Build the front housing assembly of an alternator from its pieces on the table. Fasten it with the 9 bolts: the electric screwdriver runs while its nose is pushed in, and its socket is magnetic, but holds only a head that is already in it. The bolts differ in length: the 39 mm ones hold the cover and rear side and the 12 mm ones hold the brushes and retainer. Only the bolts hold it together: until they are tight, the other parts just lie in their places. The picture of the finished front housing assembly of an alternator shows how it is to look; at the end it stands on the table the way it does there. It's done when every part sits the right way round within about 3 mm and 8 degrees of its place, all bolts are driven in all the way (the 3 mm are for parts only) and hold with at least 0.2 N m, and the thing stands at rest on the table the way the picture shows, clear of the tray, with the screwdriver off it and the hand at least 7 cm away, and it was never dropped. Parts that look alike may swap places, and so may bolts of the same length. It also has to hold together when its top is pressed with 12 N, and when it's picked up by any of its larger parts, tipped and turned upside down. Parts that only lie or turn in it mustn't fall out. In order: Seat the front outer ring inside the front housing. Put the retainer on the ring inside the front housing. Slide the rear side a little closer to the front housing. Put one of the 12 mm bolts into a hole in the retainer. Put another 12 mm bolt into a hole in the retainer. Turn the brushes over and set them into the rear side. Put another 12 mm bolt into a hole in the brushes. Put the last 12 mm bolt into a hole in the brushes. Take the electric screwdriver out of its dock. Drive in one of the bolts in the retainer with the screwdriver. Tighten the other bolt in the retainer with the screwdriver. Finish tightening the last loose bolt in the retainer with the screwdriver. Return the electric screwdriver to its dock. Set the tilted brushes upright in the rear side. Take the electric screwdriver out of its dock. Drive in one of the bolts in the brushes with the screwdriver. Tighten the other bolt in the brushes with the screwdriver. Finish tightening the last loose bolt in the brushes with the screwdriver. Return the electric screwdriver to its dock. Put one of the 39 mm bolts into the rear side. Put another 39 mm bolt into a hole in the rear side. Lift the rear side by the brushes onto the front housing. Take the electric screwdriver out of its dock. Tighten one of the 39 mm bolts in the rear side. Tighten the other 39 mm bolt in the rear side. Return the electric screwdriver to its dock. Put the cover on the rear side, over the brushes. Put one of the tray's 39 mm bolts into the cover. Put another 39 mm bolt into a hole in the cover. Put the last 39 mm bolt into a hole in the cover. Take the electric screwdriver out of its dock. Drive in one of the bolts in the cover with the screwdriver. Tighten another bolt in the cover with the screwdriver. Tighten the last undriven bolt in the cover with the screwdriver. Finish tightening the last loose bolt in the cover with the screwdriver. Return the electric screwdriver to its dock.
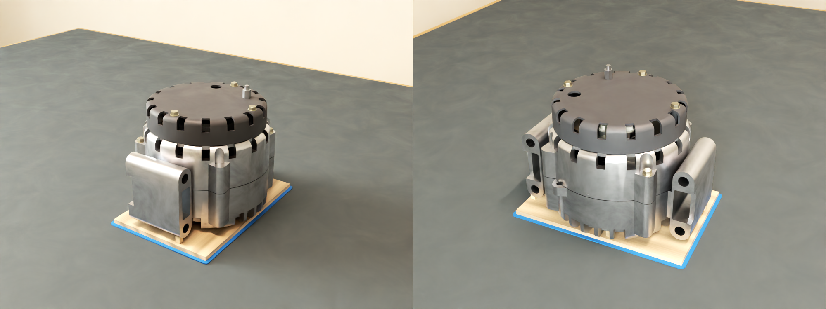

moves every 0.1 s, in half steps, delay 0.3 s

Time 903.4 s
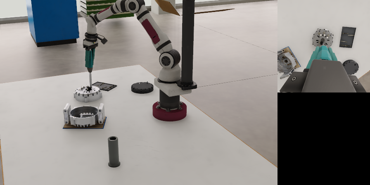C521 R428656749486599508551500586031

hold
hold
hold
hold
hold
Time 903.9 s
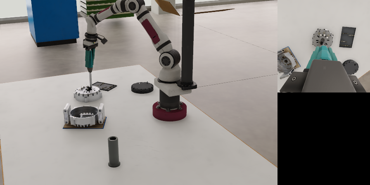C521 R428656749486599508551500586031

hold
hold
hold
hold
hold
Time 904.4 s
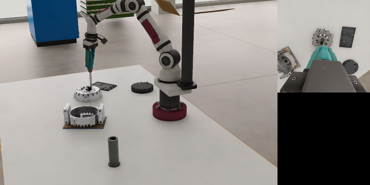C521 R428656749486599508551500586031

hold
hold
hold
hold
hold
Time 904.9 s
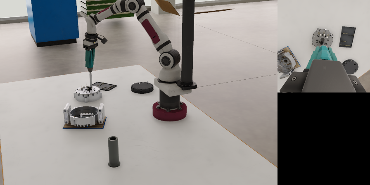C521 R428656749486599508551500586031

hold
hold
hold
hold
hold
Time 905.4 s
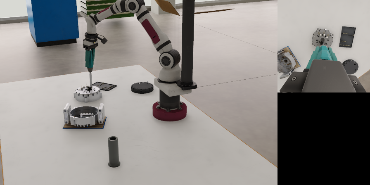C521 R428656749486599508551500586031

hold
hold
hold
hold
hold
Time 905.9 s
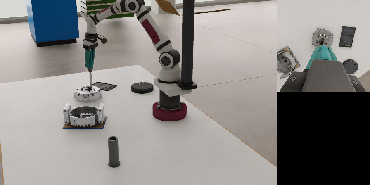C521 R428656749486599508551500586031

hold
hold
hold
hold
hold
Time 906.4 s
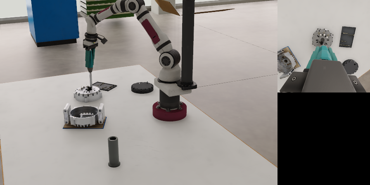C521 R428656749486599508551500586031

hold
hold
hold
hold
hold
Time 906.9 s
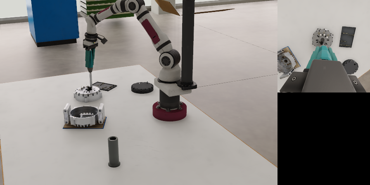C521 R428656749486599508551500586031

hold
hold
hold
hold
hold
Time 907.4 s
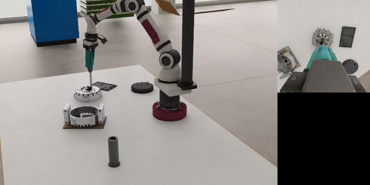C521 R428656749486599508551500586031

hold
hold
hold
hold
hold
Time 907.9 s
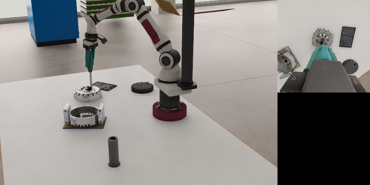C521 R428656749486599508551500586031

hold
hold
hold
hold
hold
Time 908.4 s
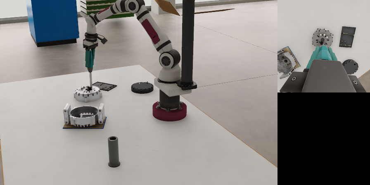C521 R428656749486599508551500586031

hold
hold
hold
hold
hold
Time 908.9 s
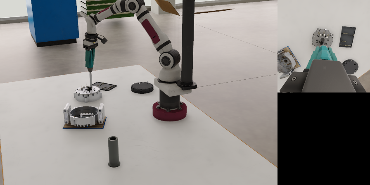C521 R428656749486599508551500586031

hold
hold
hold
hold
hold
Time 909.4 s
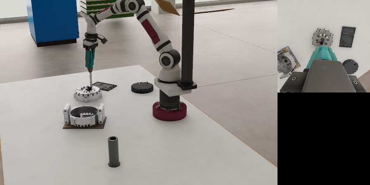C521 R428656749486599508551500586031

hold
hold
hold
hold
hold
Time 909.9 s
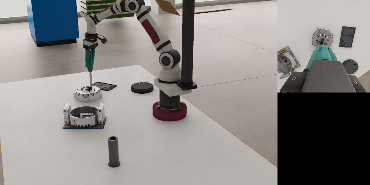C521 R428656749486599508551500586031

hold
hold
hold
hold
hold
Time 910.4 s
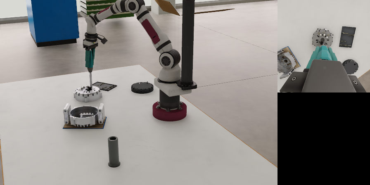C521 R428656749486599508551500586031

hold
hold
hold
hold
hold
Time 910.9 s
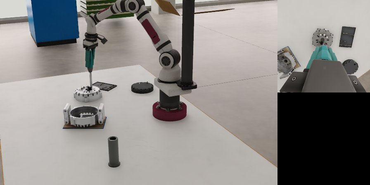C521 R428656749486599508551500586030

hold
hold
hold
hold
hold
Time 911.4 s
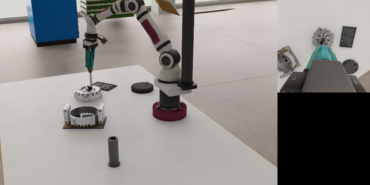C521 R429656749486599508551500586031

hold
hold
hold
hold
hold
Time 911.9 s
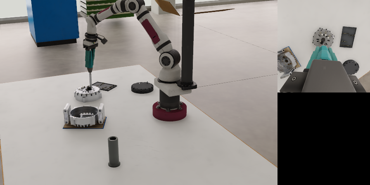C521 R428656749486599507551501586031

hold
hold
hold
hold
hold
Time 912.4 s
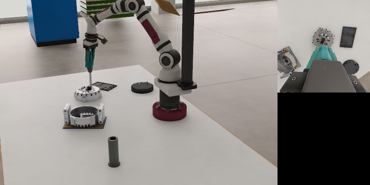C521 R428656749486599507551501586031

hold
hold
hold
hold
hold
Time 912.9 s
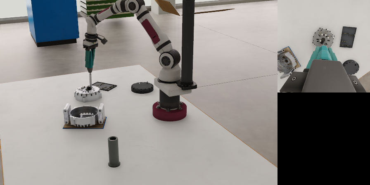C521 R428656749486599507551501586031

hold
hold
hold
hold
hold
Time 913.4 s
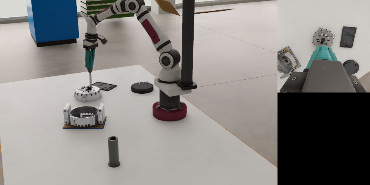C521 R428656749486599507551501586031

hold
hold
hold
hold
hold
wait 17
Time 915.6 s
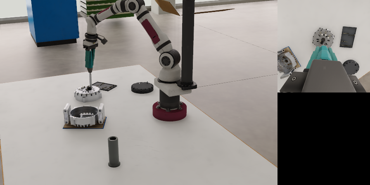C521 R428656749486599507551501586031

hold
hold
hold
hold
hold
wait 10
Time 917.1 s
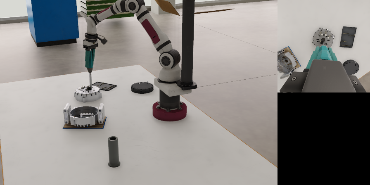C521 R428656749486599507551501586031

hold
hold
hold
hold
hold
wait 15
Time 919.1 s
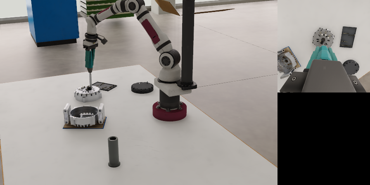C521 R428656749486599507551501586031

hold
hold
hold
hold
hold
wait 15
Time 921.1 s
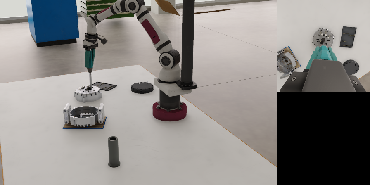C521 R428656749486599507551501586031

hold
hold
hold
hold
hold
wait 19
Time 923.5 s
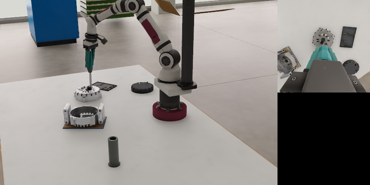C521 R428656749486599507551501586031

hold
hold
hold
hold
hold
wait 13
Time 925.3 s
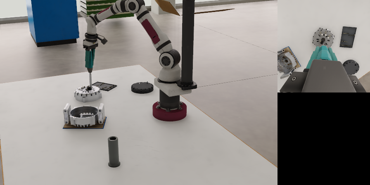C521 R428656749486599507551501586031

hold
hold
hold
hold
hold
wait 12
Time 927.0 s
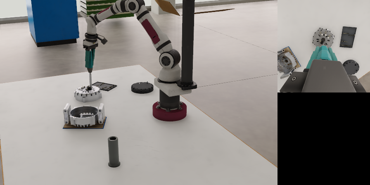C521 R428656749486599507551501586031

hold
hold
hold
hold
hold
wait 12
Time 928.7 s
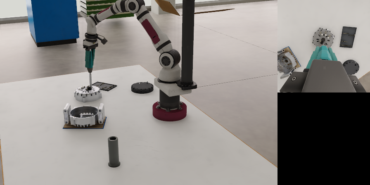C521 R428656749486599507551501586031

hold
hold
hold
hold
hold
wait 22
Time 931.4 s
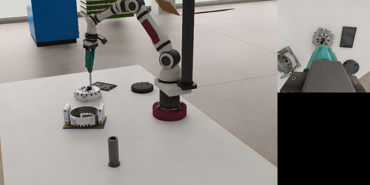C521 R428656749486599507551501586031

hold
hold
hold
hold
hold
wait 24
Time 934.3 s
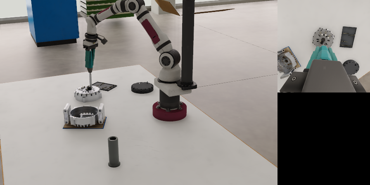C521 R428656749486599507551501586031

hold
hold
hold
hold
hold
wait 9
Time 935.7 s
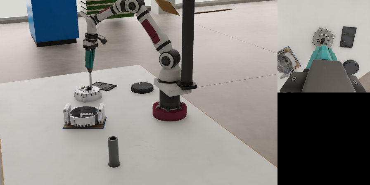C521 R428656749486599507551501586031

hold
hold
hold
hold
hold
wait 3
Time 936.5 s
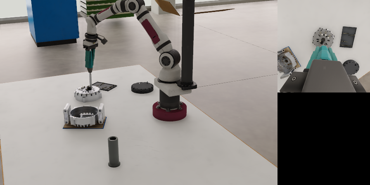C521 R428656749486599507551501586031

hold
hold
hold
hold
hold
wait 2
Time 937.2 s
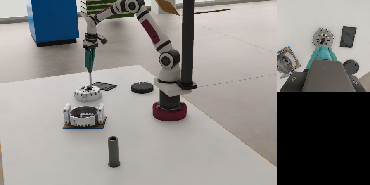C521 R428656749486599507551501586031

hold
hold
hold
hold
hold
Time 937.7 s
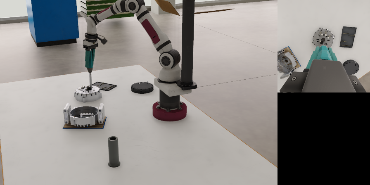C521 R428656749486599507551501586031

hold
hold
hold
hold
hold
